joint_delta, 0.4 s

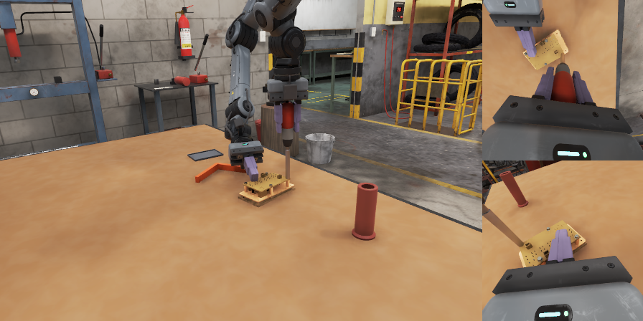R joints 24 27 -91 62 9 28 -147, 368 -7 55, 29 89 -35, 95 -31 0, 0. L joints 73 11 -117 107 -65 -24 -114, 287 35 183, -1 0 -100, -88 47 1, 35. Torso joints 616. Base. Camera 819 714 400, -47 -82 -33, -86 51 -4

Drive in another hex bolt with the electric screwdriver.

R500500497499495491500501 L503501501505498500503466 B500500500
